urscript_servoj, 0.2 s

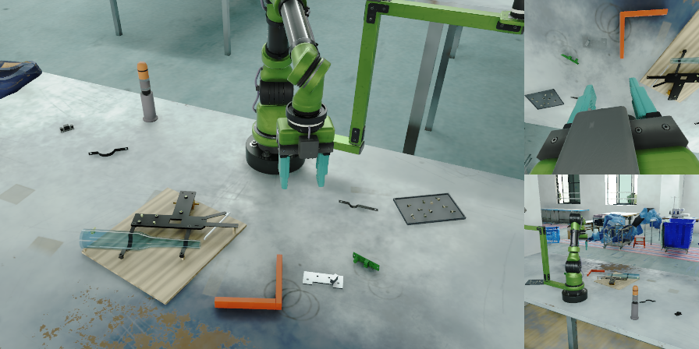R joints -22 16 9 89 -29 90 -25, 363 203 237, -1 -1 -100, 49 -87 0, 58. Camera 1054 430 787, -73 -33 -60, -41 91 0
servoj([-0.3883, 0.2747, 0.1519, 1.5560, -0.5096, 1.5750, -0.4380])
rq_move(98)

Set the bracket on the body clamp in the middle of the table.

servoj([-0.3994, 0.3430, 0.1928, 1.6159, -0.4745, 1.4052, -0.5196])
rq_move(125)
